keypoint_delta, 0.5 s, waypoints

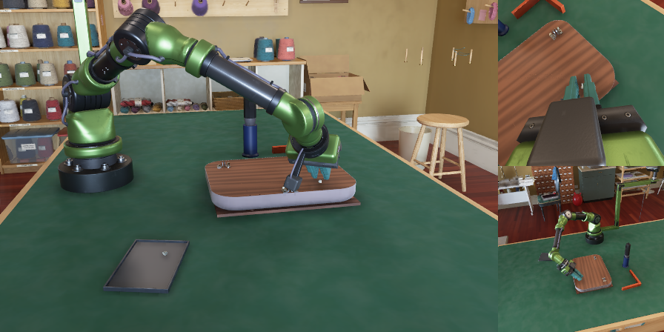R 146 308 891, 27 68 68, 93 0 -37, 14. Camera 375, 0 32 95, 100 1 0

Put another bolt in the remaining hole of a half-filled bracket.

R487542473518428542518428542
